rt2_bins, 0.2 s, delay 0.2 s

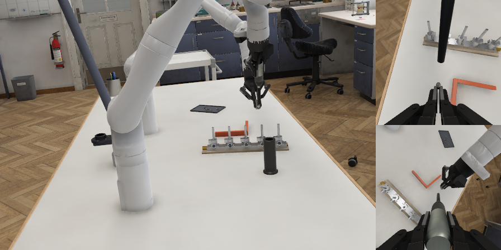R 510 53 287, 6 46 -88, 76 55 34, 32. L 524 194 118, 1 -51 -86, -100 -1 0, 3. Camera 217 -1520 623, 1 95 -31, 99 -4 -10

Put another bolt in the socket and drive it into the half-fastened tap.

0 129 131 125 129 128 129 189 128 126 128 128 127 124 255
